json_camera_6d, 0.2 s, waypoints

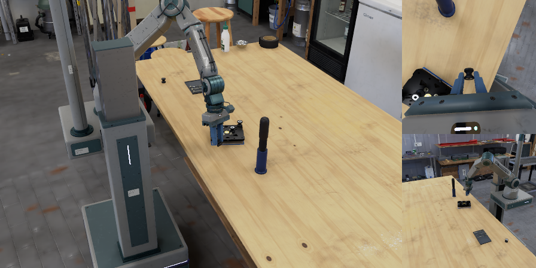R 66 23 1690, 9 93 35, -70 31 -64, 23. Base. Camera 1006, -1 -84 -54
{"arm": {"position": [0.066, 0.023, 1.690], "rotation": [0.707, 0.186, -0.682, -0.701, 0.306, -0.644], "gripper": 0.023}, "base": [0.000, 0.000, 0.000]}

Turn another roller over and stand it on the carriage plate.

{"arm": {"position": [0.062, 0.004, 1.706], "rotation": [0.769, 0.422, -0.480, -0.624, 0.335, -0.706], "gripper": 0.000}, "base": [0.000, 0.000, 0.000]}
